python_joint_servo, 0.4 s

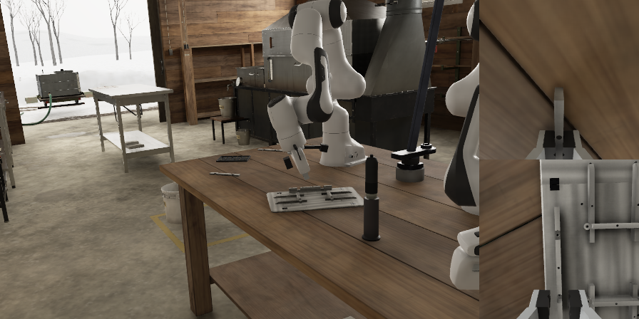R joints 26 17 9 141 25 33 38, 407 -89 71, -28 14 -95, 45 89 0, 16. L joints -46 36 6 120 -10 24 23, 502 717 17, -1 0 -100, 82 -57 -1, 6. Camera 1281 1202 523, -42 -87 -24, -89 45 -6
right.servo_j([0.446, 0.291, 0.156, 2.467, 0.438, 0.583, 0.670])
right.gripper.move(0.016)
left.servo_j([-0.806, 0.626, 0.111, 2.103, -0.175, 0.423, 0.404])
left.gripper.move(0.006)

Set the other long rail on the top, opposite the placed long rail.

right.servo_j([0.354, 0.237, 0.207, 2.507, 0.794, 0.571, 0.719])
right.gripper.move(0.025)
left.servo_j([-0.814, 0.541, 0.125, 2.139, -0.158, 0.471, 0.394])
left.gripper.move(0.000)
